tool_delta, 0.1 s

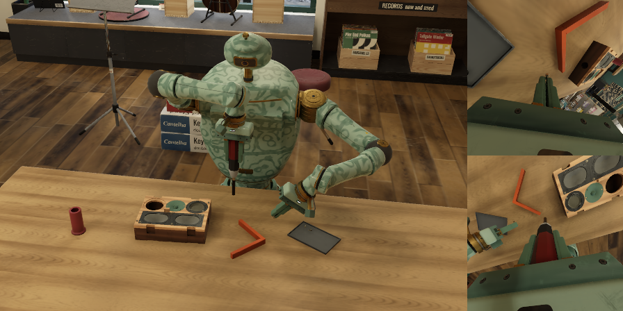R 8 829 1422, -1 100 -2, -96 0 27, 31. L 149 1027 1395, -64 75 17, -77 -63 -9, 2. Base. Camera 1089, 0 50 87, 100 -1 0

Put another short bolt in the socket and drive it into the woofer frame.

R490480492500500491490 L491521512480498545501 B500500500
